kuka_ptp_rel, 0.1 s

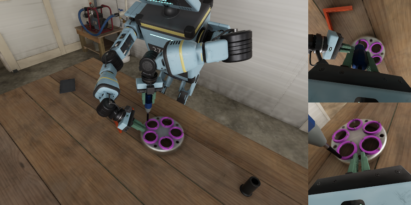R joints 93 -4 -80 39 -58 72 -92, 525 128 49, -39 72 -58, 88 48 0, 10. L joints 142 29 -117 109 -73 69 -63, 464 117 182, 0 -2 -100, -71 71 -1, 33. Torso joints 402. Base. Camera 962 460 713, -63 -39 -67, -56 83 4

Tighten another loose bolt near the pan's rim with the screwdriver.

R: PTP_REL {A1 -0.05, A2 -0.02, A3 0.03, A4 -0.16, A5 0.03, A6 0.07, A7 -0.14}
R: GRIP(9.8)
L: PTP_REL {A1 -0.42, A2 3.50, A3 -0.15, A4 1.15, A5 0.27, A6 -2.43, A7 -2.39}
L: GRIP(0.0)
